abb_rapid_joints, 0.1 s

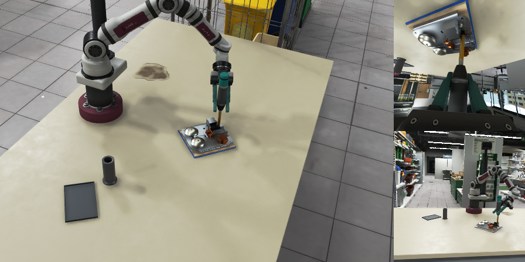R joints -31 51 86 -83 83 111, 473 57 890, 31 -76 -58, 93 37 1, 33. Camera 786 -1160 1820, -24 73 -64, 93 36 7
MoveAbsJ [-31.2,51.2,85.9,-83.2,83.5,111.3], vmax, fine, tool0;
g_MoveTo 32.9;

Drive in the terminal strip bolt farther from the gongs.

MoveAbsJ [-31.4,51.1,85.9,-83.4,83.9,111.2], vmax, fine, tool0;
g_MoveTo 0.0;
